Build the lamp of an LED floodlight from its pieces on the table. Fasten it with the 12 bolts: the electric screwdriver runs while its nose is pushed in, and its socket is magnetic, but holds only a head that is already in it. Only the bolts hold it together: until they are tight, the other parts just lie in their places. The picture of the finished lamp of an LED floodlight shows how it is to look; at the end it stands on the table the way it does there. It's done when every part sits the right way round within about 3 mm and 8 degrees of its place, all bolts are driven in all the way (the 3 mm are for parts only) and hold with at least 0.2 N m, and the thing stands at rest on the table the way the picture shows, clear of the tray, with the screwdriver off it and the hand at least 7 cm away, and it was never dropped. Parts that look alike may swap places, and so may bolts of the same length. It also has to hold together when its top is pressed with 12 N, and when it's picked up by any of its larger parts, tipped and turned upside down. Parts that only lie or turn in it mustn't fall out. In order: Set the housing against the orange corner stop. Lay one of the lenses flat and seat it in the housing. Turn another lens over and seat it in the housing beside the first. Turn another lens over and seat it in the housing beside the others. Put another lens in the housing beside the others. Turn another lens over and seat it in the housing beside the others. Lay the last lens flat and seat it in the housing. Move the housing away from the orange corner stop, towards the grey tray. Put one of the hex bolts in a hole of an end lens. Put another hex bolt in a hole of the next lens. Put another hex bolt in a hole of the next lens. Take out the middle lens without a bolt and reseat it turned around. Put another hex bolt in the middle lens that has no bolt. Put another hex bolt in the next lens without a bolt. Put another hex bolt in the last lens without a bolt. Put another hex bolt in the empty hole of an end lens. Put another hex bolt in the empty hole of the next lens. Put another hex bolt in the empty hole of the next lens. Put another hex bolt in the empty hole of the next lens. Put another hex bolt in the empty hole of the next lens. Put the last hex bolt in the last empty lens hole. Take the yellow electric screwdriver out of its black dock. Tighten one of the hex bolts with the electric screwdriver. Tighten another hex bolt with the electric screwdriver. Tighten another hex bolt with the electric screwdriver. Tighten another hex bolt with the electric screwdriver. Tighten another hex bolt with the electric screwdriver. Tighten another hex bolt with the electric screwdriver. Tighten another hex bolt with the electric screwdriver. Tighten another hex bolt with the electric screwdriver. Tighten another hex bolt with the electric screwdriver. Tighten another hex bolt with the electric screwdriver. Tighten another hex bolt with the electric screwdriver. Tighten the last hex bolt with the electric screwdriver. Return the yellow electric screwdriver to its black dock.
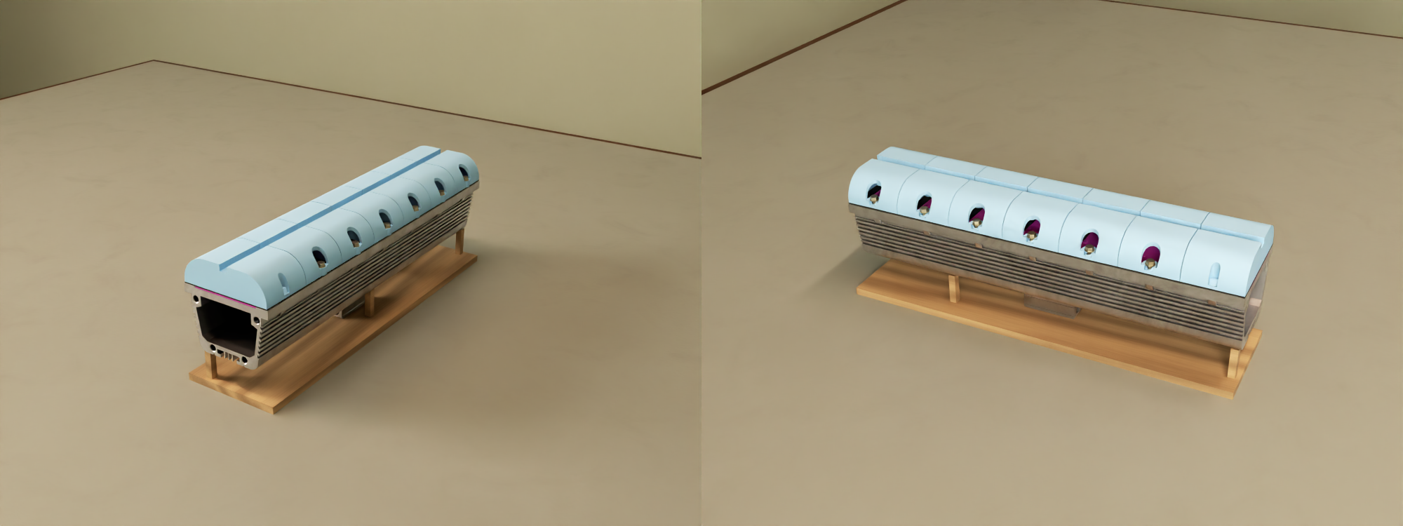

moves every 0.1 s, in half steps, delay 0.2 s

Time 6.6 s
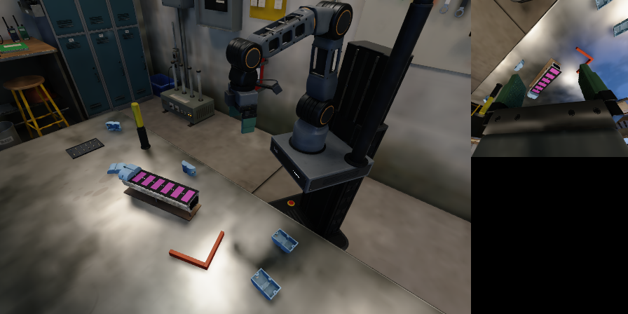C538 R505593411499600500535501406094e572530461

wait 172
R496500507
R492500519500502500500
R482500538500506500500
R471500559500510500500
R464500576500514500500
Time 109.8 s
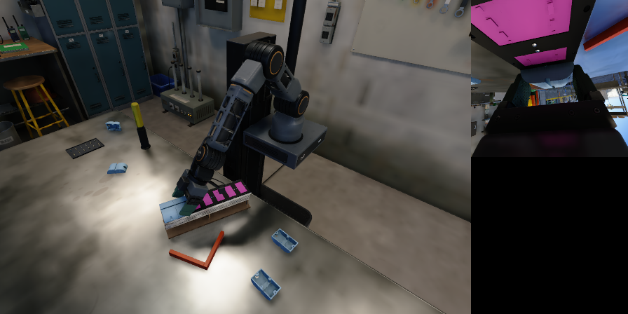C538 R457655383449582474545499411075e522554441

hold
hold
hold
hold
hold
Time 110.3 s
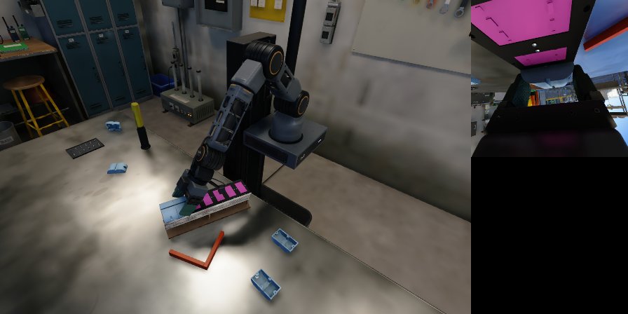C538 R456655383449582474545499410082e521554441

hold
hold
hold
hold
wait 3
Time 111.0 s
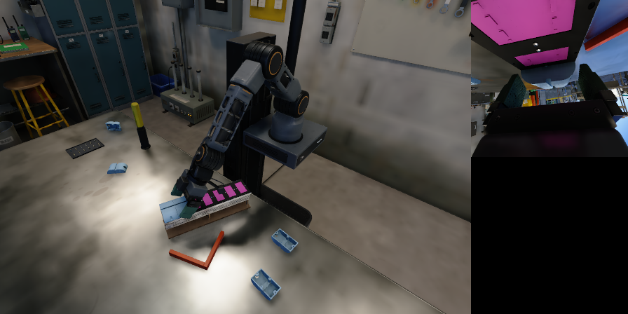C538 R456655383449582474545499411094e521554441

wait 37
R500498500
R502488502
R508476501
R524468498504498496500
R543468492507496489500
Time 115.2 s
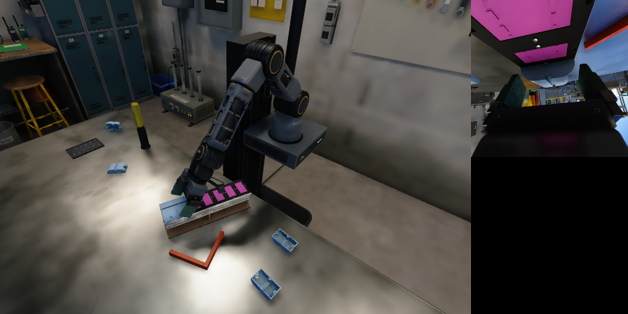C538 R457653383449582474545499411094e523553442

R569482485510492479500
R588498479515490472500
R598506474517488470500
R602510472519488468500
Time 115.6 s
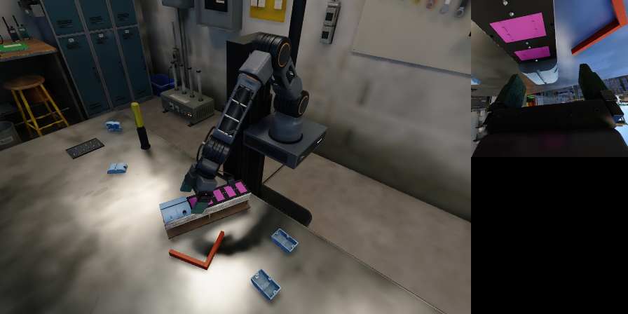C538 R471648380462590478549500413094e529549443

R602512474521488468500
R600516474521488470500
R602518474521488470500
R600520474521488470500
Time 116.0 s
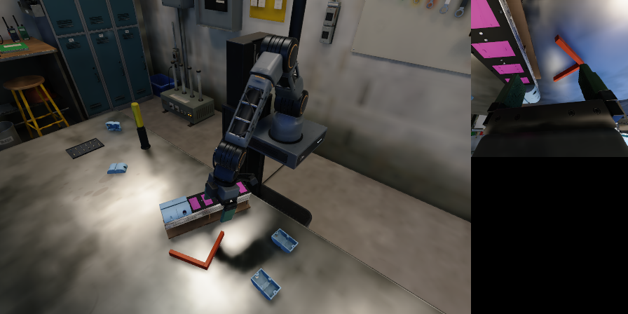C538 R493651374485598490557500418094e533550438

R600522474521488470500
R598524474523488472500
R600528474523488472500
R598530474524488474500
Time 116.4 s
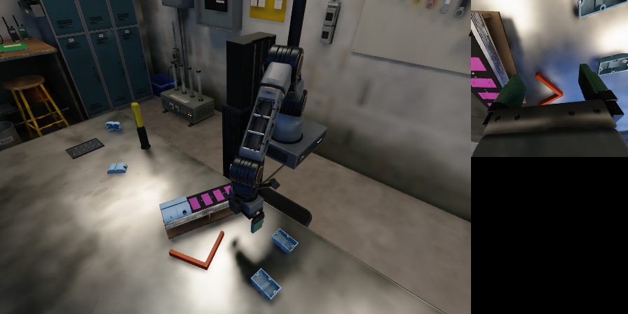C538 R515655369507600506564500423094e537556429

R592530475524490476500
R582528478522492478500
R561522484514494483500
R537514492509496489500
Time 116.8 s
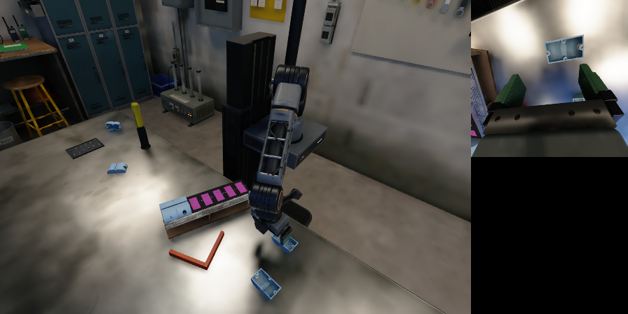C538 R535662363524594525570501429094e542568419

R516506498
hold
R500500500500500500500
hold
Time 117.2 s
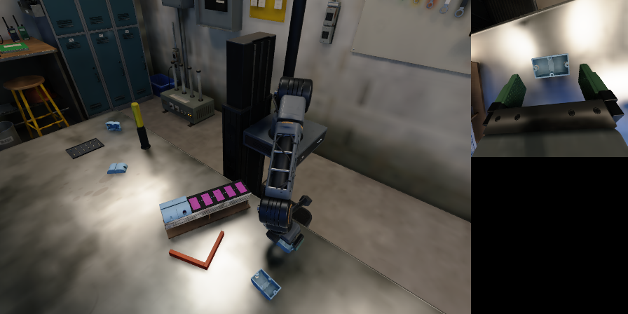C538 R540664362528592529572500430094e543571416

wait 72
R500500500498500502500
R500500500496500504500
R500500500491500509500
R500502500483500516500
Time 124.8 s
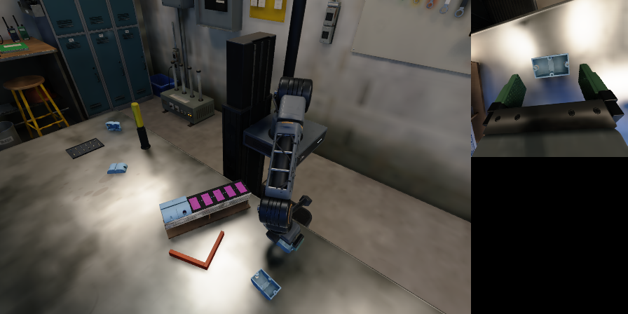C538 R540664362527592528572501430094e544571417

R500502502480500520500
R502502502476502522500
R500504500474502525500
R500504500474500527500
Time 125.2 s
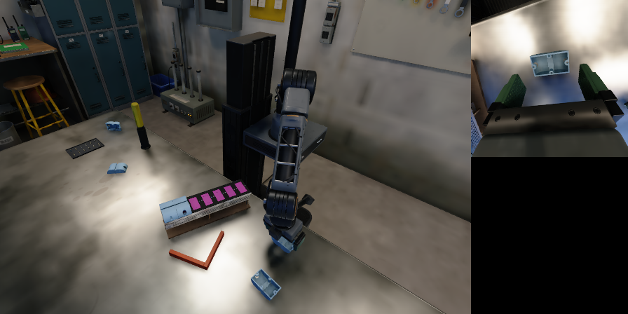C538 R540664362515598516571500430094e547563421

R500502500476500526500
R500502502476502524500
R500502502474502525500
R500502500474502527500
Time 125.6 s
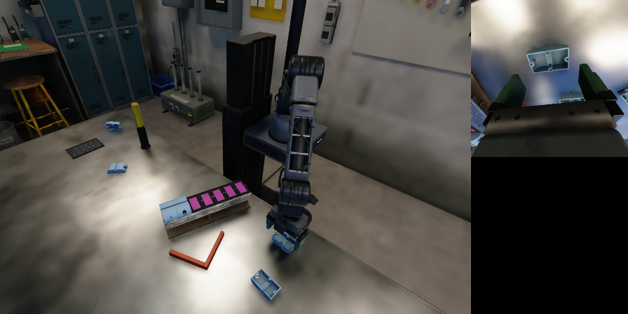C538 R541665362496600497571501429094e552556425

R500502500476500526500
R500502500476500524500
R502502500476502524500
R502502500476502524500
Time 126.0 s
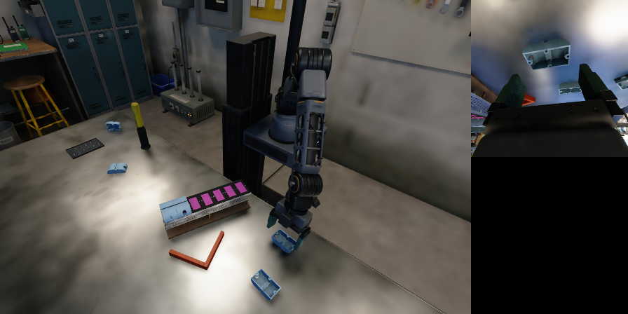C538 R541665362477595478570501429094e556553428

R500506500478500522500
R498518498483500516500
R500526498489502511500
R500528498
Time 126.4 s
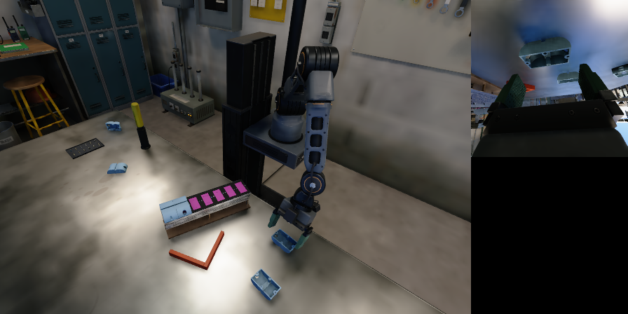C538 R541667362462585463570500428094e560554427

R500524500
R498514500
hold
hold
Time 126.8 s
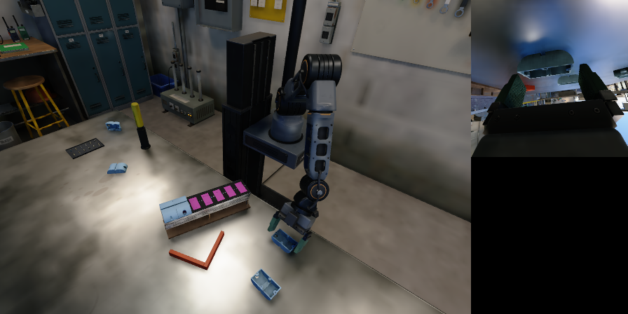C538 R541672362459582460569500428094e561558423

hold
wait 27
R500506502
R498510504498500500466
hold
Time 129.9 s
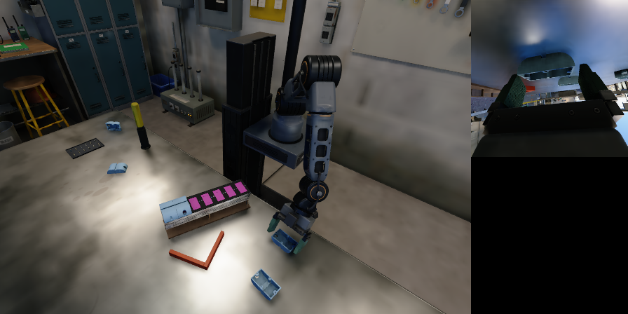C538 R541673362459582460569500428094e561558423

R500500500500500500500
hold
hold
R500500500
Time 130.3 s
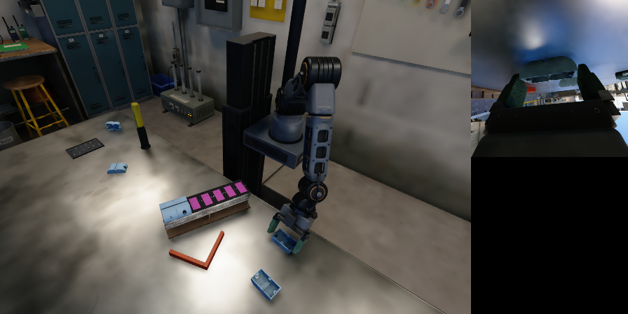C538 R541674362459582460569500428081e561558423

hold
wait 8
R500496500500498500500
R500486500502496498500
R500484500506492495500
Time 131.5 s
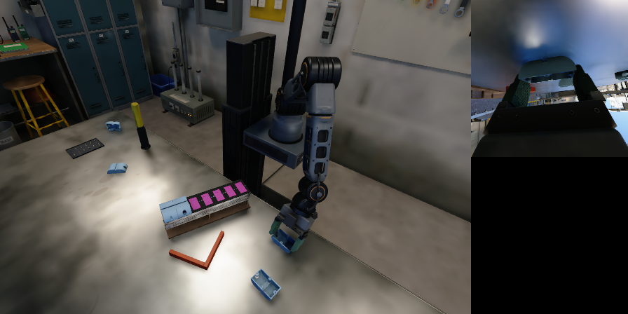C538 R541674362459582460570500428076e561558423

R500488500511484491500
R500492498515478489500
R500494498517476488500
R502496498517474488500
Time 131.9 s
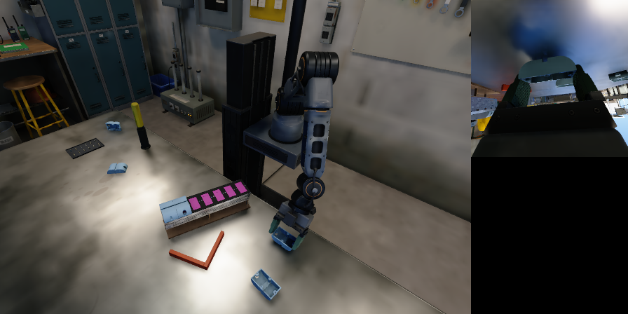C538 R541671362468587462577501436076e558555426

R502496498515474489500
R500496500515476490500
R500496498517476492500
R502498500519474490500
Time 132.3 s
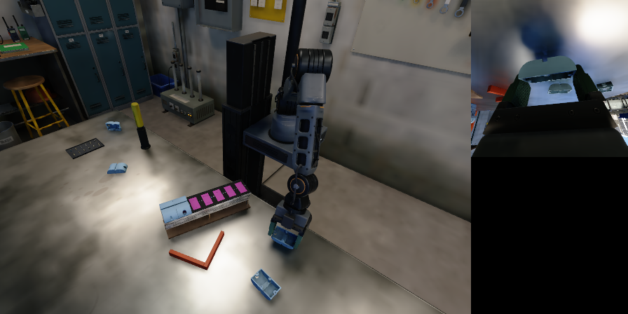C538 R541670362482593469588501452076e554554427

R502498500521472490500
R502498498521472492500
R502500498522472494500
R500500498522470494500
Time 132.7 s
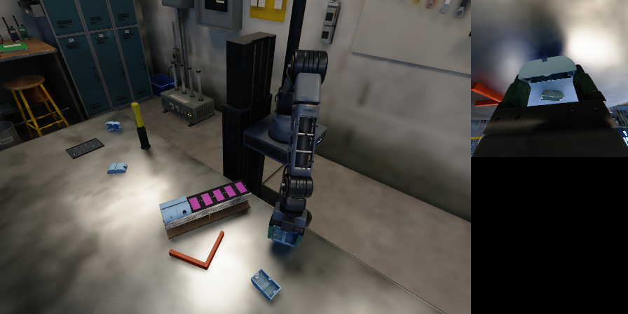C538 R541669362493598481596501471076e552556426

R500500498524470496500
R500500498524470498500
R502500498522472498500
R500500498522472500500
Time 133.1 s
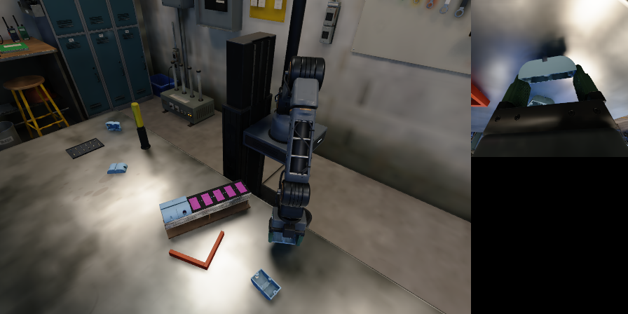C538 R541669361499600498600501493076e550560422

R500500498524472502500
R500502500524472502500
R500502500522472504500
R500502498521472506500
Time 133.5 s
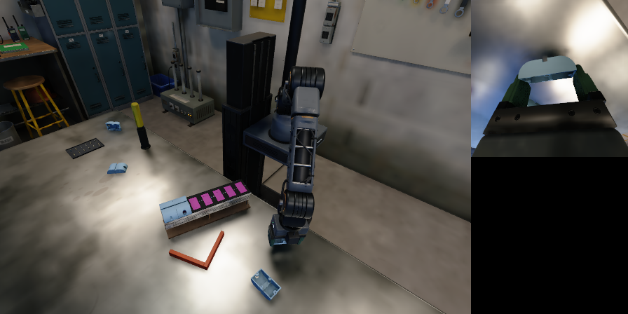C538 R541669361497599515599501515076e551566418

R502502498521472506500
R502504498523472508500
R500504498521472510500
R500504498521472510500
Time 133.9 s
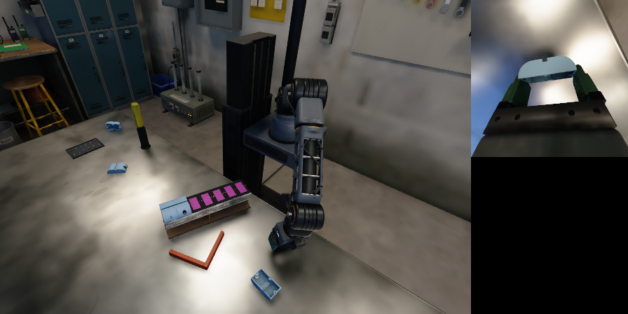C538 R541670361487594530593501536076e553573414

R502502498521472510500
R502504498519472512500
R502504498517470514500
R500504498517472514500
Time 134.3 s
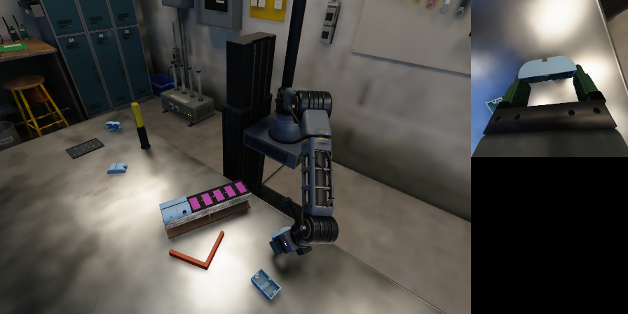C538 R541670360472587540583501556076e557580410

R500506498517472514500
R500506498518472516500
R500506500516472517500
R500508500514472517500
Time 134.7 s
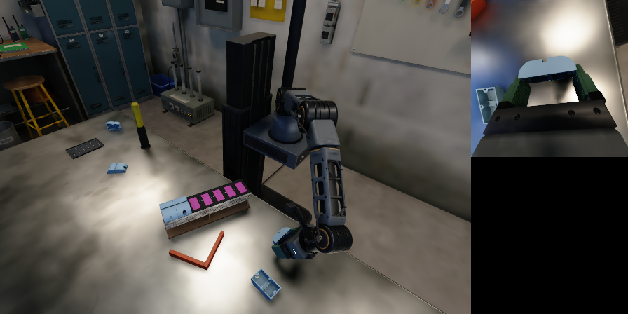C538 R541672359453577543569501573076e562587408

R500508498514470519500
R500508496512472521500
R502508498510476517500
R502508500509480513500
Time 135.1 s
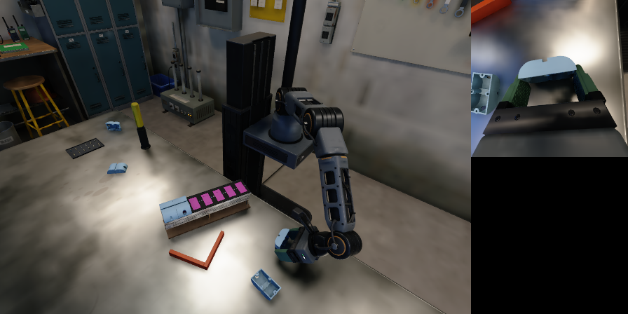C538 R541673359434565538551502586076e567591408

R502508500507486509500
R500512500
R500512500500498502500
hold
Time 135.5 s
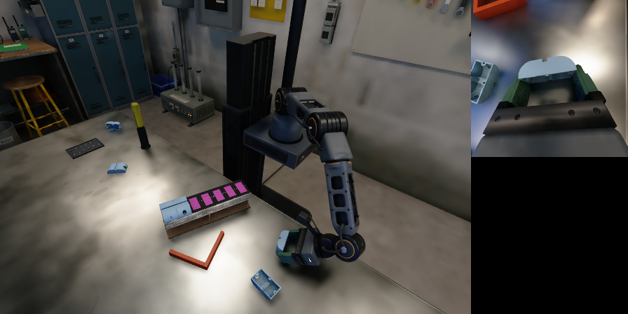C538 R542675359426558534542500591076e570594408

hold
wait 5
R498510500498498498518
hold
hold
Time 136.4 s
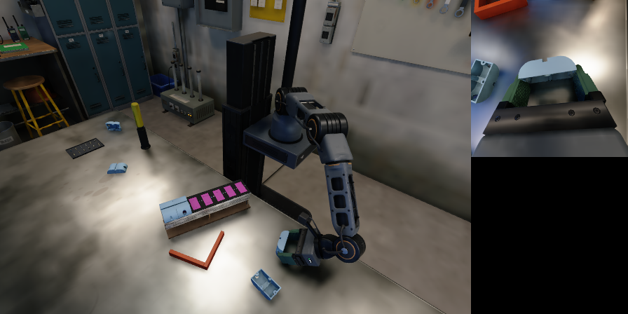C538 R542675359425557534542500591076e570594407

hold
hold
hold
hold
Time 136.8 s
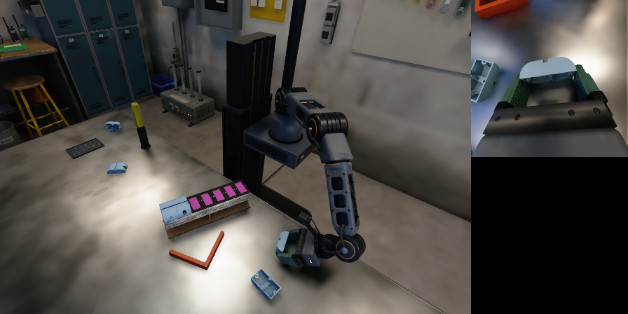C538 R541675358425558533541501591087e570594407

R501510508
hold
hold
hold
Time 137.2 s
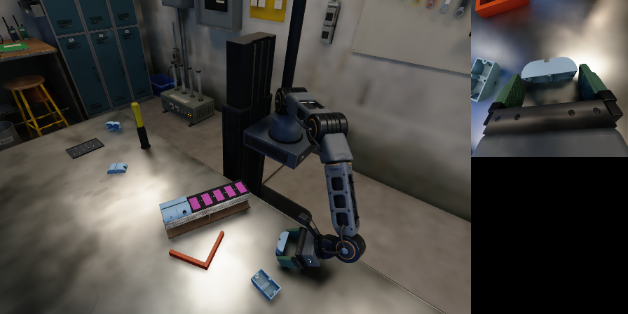C538 R541675358425558533540500591093e570594407

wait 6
R501502506
R501488506
R498470504498502500500
R500452502
R501452510500510500500
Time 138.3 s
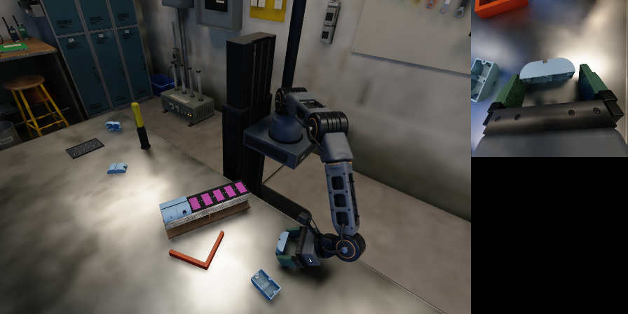C538 R542673359425558533541500591094e570591408

R502460524500522500500
R503468534500530500500
R504472538500534500500
R504474538502536500500
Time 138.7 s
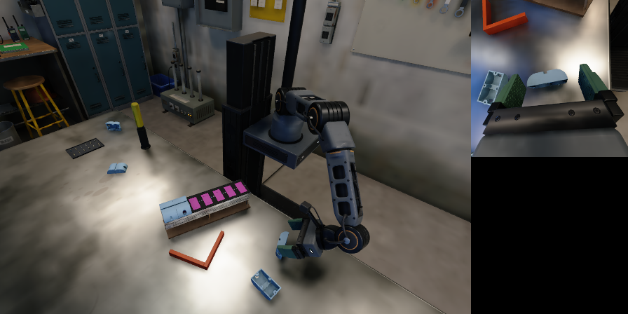C538 R542664363429558541551501586094e568584410

R504478538502538500500
R506480538500538500500
R506482538500538500500
R505484534500536500500
